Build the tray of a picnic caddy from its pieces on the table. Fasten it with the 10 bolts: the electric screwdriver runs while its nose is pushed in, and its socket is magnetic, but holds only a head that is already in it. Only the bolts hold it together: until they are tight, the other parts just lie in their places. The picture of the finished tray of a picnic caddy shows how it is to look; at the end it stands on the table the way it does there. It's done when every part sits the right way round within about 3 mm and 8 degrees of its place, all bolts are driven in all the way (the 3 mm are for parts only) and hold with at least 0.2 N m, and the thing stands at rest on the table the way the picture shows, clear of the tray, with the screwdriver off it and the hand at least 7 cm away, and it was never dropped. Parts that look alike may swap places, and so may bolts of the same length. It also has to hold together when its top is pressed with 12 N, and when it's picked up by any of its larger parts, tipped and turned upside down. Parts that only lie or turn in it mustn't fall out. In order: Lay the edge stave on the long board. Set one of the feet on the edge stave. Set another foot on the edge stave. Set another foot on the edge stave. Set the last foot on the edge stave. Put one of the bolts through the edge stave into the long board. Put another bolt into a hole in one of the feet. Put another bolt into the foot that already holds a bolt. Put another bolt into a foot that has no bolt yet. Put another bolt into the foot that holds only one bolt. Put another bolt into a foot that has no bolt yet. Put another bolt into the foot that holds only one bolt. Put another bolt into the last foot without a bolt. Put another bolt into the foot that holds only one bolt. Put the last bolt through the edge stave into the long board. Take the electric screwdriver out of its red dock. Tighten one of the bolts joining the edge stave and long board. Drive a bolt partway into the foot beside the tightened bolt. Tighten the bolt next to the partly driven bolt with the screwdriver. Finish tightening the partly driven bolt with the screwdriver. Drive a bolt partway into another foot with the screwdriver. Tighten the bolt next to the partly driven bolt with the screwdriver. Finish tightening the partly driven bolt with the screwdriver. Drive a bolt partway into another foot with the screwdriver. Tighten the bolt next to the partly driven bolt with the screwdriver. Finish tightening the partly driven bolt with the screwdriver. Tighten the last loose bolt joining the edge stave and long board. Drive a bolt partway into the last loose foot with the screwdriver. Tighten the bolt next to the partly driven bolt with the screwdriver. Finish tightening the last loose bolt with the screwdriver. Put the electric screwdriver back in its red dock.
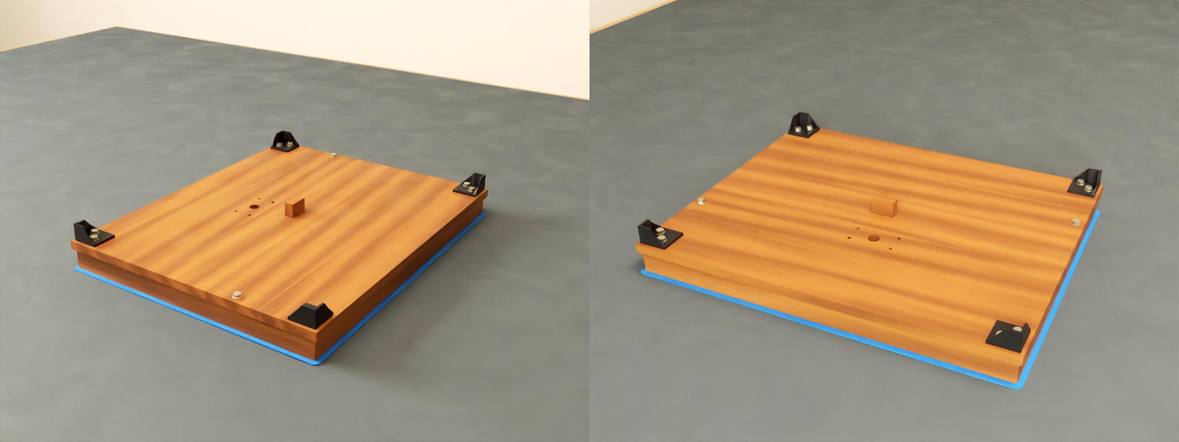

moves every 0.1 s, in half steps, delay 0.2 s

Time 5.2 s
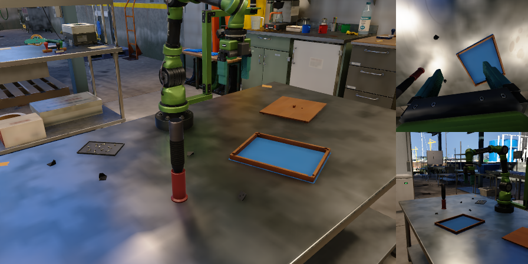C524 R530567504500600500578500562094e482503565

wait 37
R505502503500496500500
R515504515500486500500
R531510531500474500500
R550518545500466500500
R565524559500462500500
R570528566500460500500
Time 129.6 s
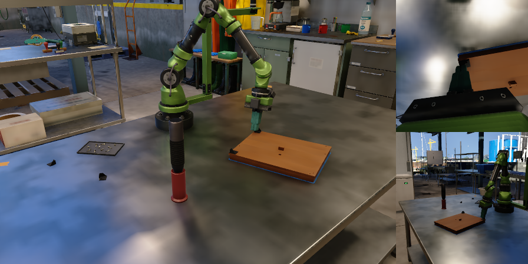C524 R556625534487597480583500444000e514513567

hold
hold
R500498500
R500480498500500498500
R496460493500504498500
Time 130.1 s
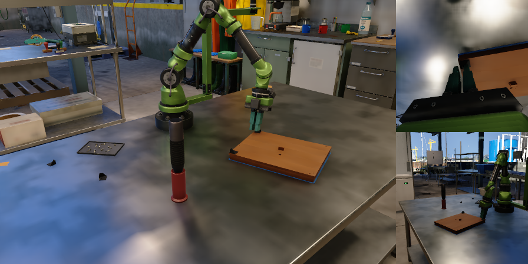C524 R556625534486597480583500444011e514513567

R479458465500512500500
R461466434500518500522
R447478419500518500500
R441488416500518500500
R435494419500518500500
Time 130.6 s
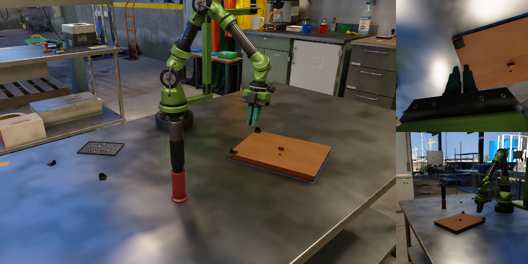C524 R548616522485597482576500435011e507510564

R434496421500516500500
R428496423500516500500
R424496425498516500500
R421498430498514500500
R420498434500514502500
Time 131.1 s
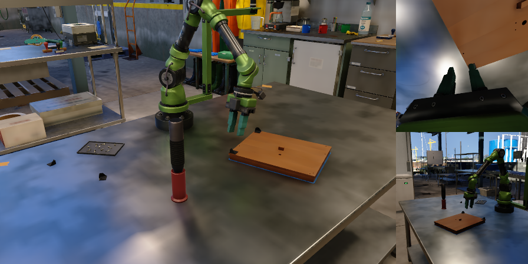C524 R528614500483597484565499424033e502509557

R418498437500514502500
R415498441500514500500
R412500446498514500500
R410502446498514500500
R406500449500514500500
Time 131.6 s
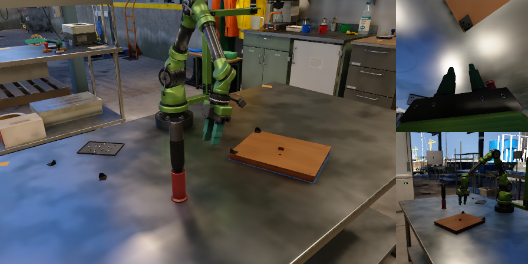C524 R507614484480597487555500416033e499510550

R405498453500514500500
R404500460500514500500
R403502464500514500500
R402502466498514500500
R400504471498514500500
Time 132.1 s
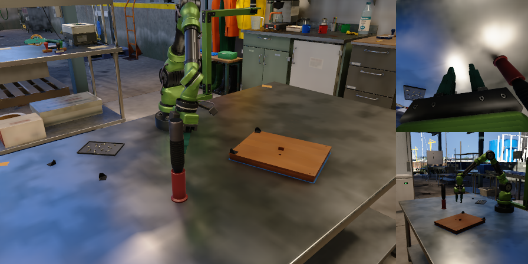C524 R478614471479597490542500409033e492513539

R398504477500514500500
R397506482500514500500e459514467
R397508486500514500500
R398508488500514502500
R396508492500514502500
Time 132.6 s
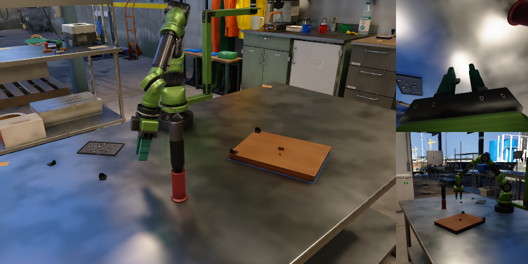C524 R452616465478597493530500405033e485516532

R398510498498514500500
R407516502498516500500
R417522504500516500500
R444530503500510500500
R474534501500506500500
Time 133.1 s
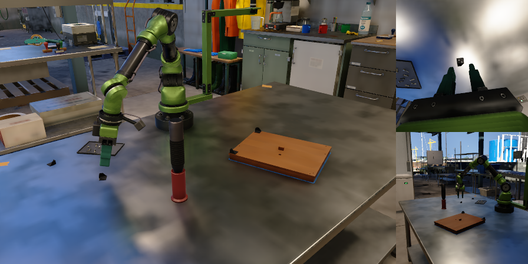C524 R423620464477597497515500401033e472523522

R492526500
R498512500
hold
hold
R502500500
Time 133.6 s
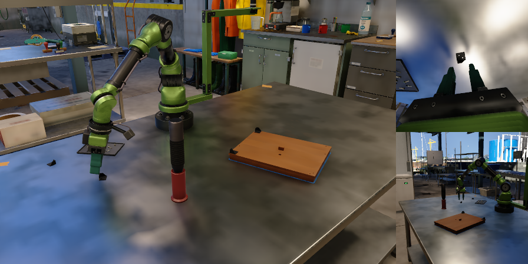C524 R419625465477597497512500401033e469526519

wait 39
R502508500
R508526498
R510538498
R506530499
R502518500498500502500
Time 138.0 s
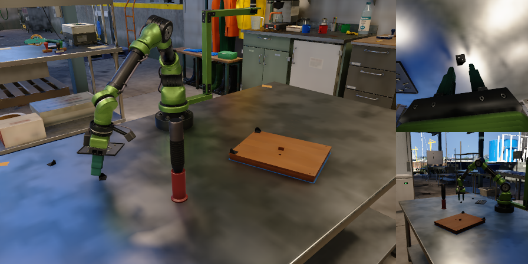C524 R421629464477597498512500401033e470528517

R500510500
hold
R498502500500500500467
hold
hold
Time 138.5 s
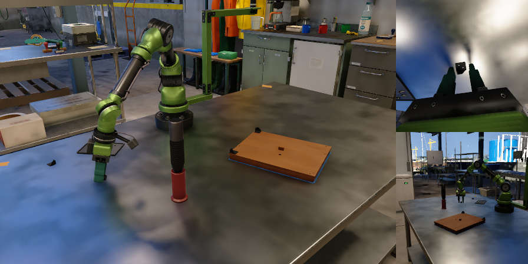C524 R421633464476597497512500401033e470529516

hold
R500502500
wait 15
R504486499500496500500
R510466500500490500500
R533458502500476500500
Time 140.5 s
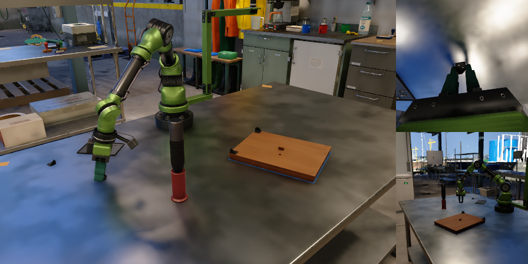C524 R421632464476597497513500401021e470528517

R560464504500462500500
R582472504500454500500
R593478504502454500500
R598482499502456500500
R601486496500456500500
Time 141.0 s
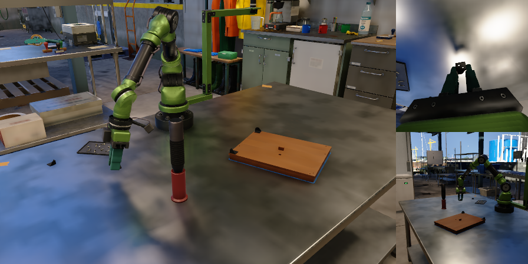C524 R436623465478597489543500410021e474520525

R601488494500458500500
R600490492500458500500
R602492490500460500500
R602492490500460500500
R604492488502460500500
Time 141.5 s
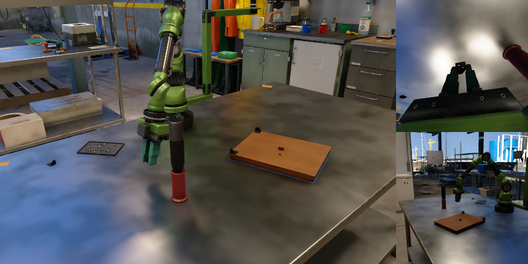C524 R464619463483597481576500434021e482515533

R605494485502462500500
R605496485500462498500
R606496487500462498500
R603496486500462500500
R603496484500462500500
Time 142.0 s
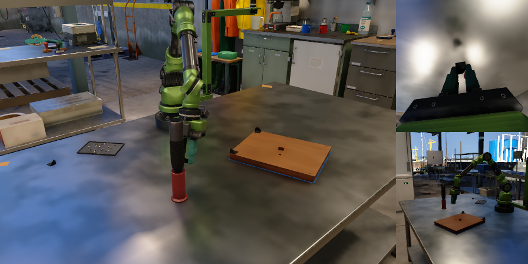C524 R493618460491597477594501467021e489515534

R603496486500462498500
R604496488500462498500
R602498488500464500500
R602500488500464500500e522526477
R604500490500462498500
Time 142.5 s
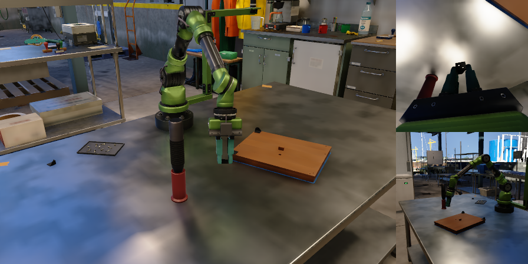C524 R525617456501597476600501506021e497521530

R604500490500462498500
R604500492500462500500
R603502494500460500500
R603504496500460498500
R601504496498460498500
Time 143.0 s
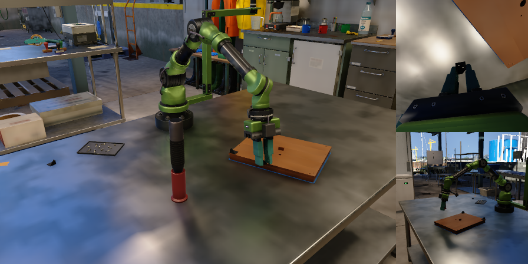C524 R551617453508597478592501538021e504528524

R600504499500460498500
R596508501500458500500
R584512504500460500500
R573516506500464498500
R550522504500472498500
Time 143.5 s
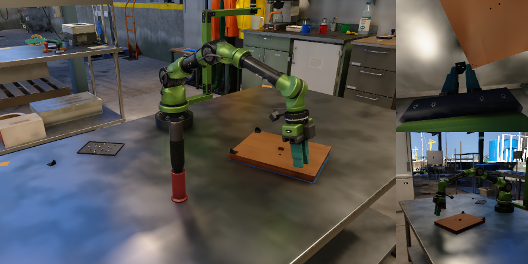C524 R580619454516597484568501574021e518550518

R525530503498482498500
R510526500498490498500
R504514499500496500500
hold
R500500500
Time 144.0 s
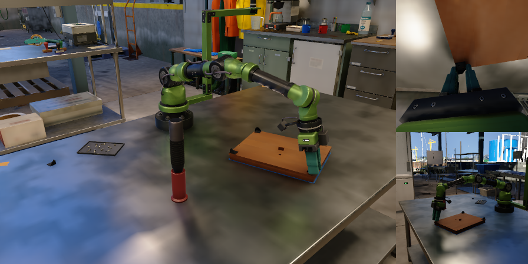C524 R588625454520597486555501583021e522559517

hold
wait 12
R500504500500500498500
R502506500
R502504500
hold
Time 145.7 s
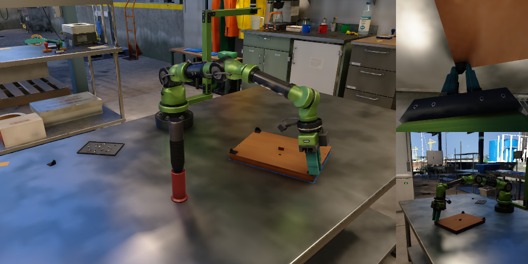C524 R588626454520597486555501583021e522560517

R500502500
hold
hold
hold
hold
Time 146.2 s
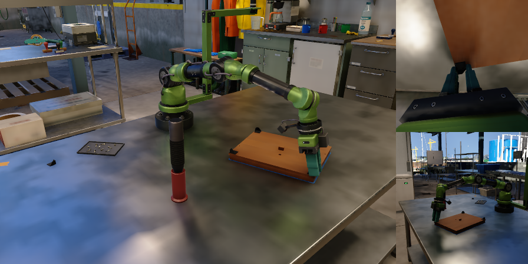C524 R588626454520597486555500583021e522560517

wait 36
R500500500500500500514
R500500500500500500508
hold
hold
hold
hold
R498492500
R496474499
R482460500
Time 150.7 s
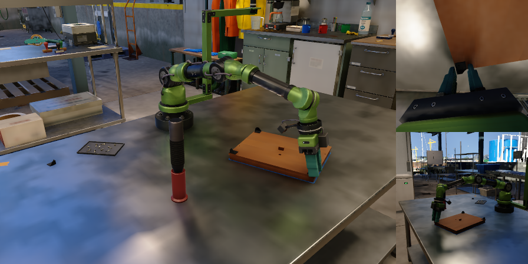C524 R588626454520597486555500583029e522560517

R454462503500500502500
R427470510503500504485
R411478513503500504500
R403484513503500504500
R399488514
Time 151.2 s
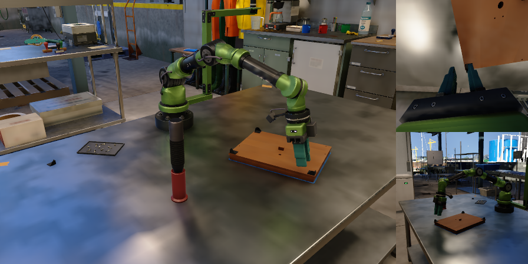C524 R573617456519597487555501583029e511541518

R399490514503500504500
R399492514
R398494512503502504500
R397494514503502504500
R397492514503500504500
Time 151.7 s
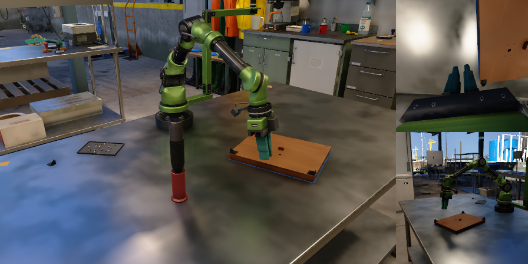C524 R548614459517598488555501583014e497527522

R397492514503500504500
R397494514503500504500
R397494514503500504500
R396494512503500504500
R396496512503500504500
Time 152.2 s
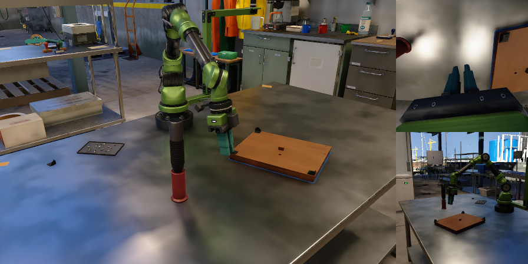C524 R516612463514598490556501583014e480516530

R397496514503500504500
R397496514503500504500
R397498514503500504500
R397498514
R397496514503502504500
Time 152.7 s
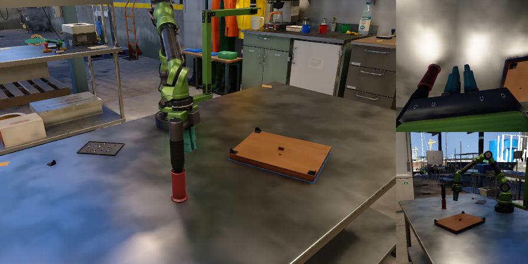C524 R490611467512599492556500583014e472513536

R397498516e488496511
R399500516503500504500e497496507
R399498516e494500503
R397498516e494502499
R398500518501500504500
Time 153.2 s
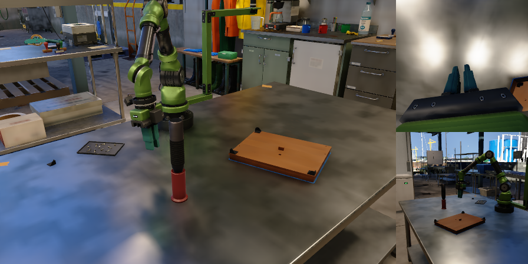C524 R462610471509599494556500583014e466511539

R400500518503500504500e490508490
R398500518503502504500
R401500517503500504500e490514480
R398500520503500504500e489518474
R400502518e486522472
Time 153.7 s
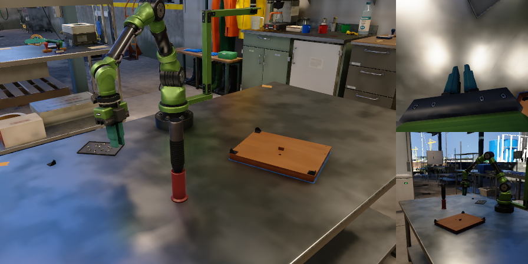C524 R430610477507600496557500582014e462513536

R398504520501500504500e482526469
R400504520501500504500e483530465
R400504520503502504500e478538460
R398506522503500504500e471544459
R399508524503500504500e466550460
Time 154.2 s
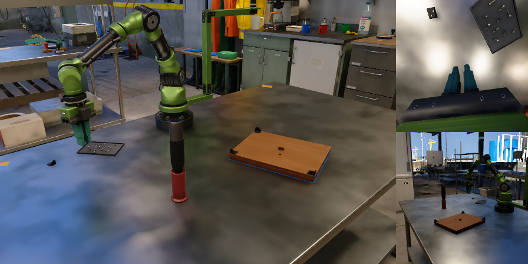C524 R405611482504600497557500582014e458519529

R403510525501500504500e462552465
R413514523501500506500e464552470
R430522518e468550474
R459532510e481542477
R483532505500500502500
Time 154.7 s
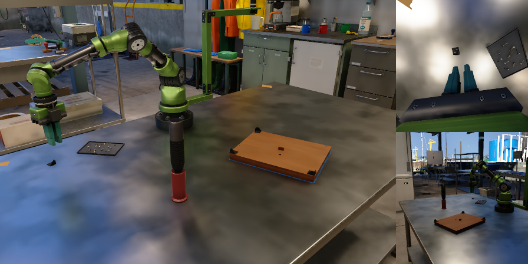C524 R378614489501600500557500582014e446536517

R496520501
R500510500
hold
hold
hold
